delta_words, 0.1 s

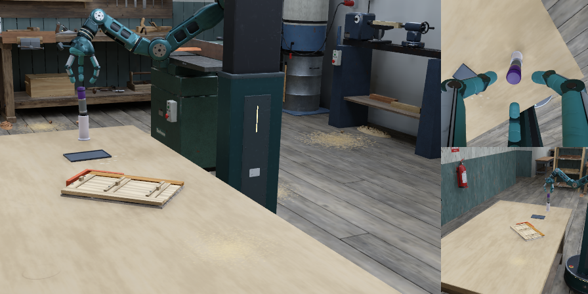R -527 350 2289, -2 100 -4, 68 4 73, 64, tips 0 -40 152, 34 20 152, -35 20 152. Base. Camera 593, 1 26 97, 100 -3 0

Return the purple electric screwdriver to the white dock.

done
